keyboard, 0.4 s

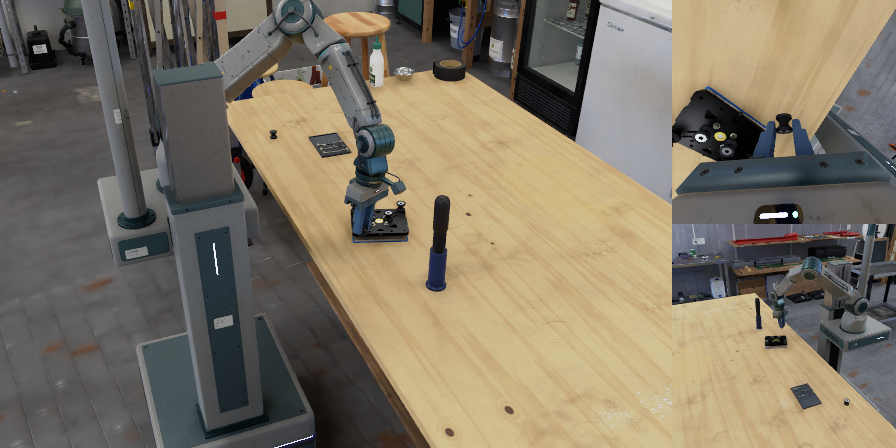R 51 922 1434, -13 99 -3, -63 -11 -77, 23. Base. Camera 1006, -1 54 84, 100 1 0

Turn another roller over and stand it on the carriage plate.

> a2 r4 w23 i10 q4 j12 x23
